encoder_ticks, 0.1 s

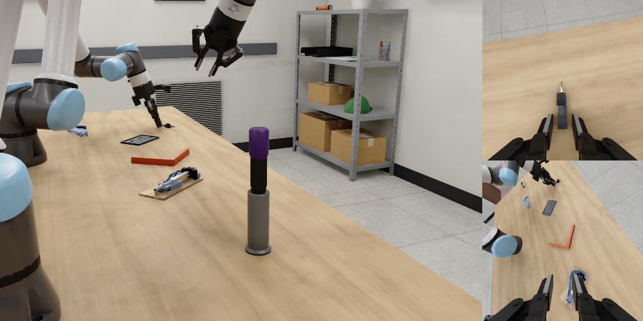R joints 22 19 82 98 55 -42, 526 63 1054, -25 52 -82, 83 -32 -45, 28. L joints -52 20 125 154 73 -61, 534 694 793, 34 -6 -94, -19 -98 0, 28. Camera 148 -1066 1163, 37 89 -29, 92 -38 0
2300,2261,2978,3165,2675,1569,28,1456,2274,3470,3804,2873,1349,28

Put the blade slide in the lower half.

2300,2261,2977,3165,2675,1569,28,1457,2278,3471,3809,2873,1351,28
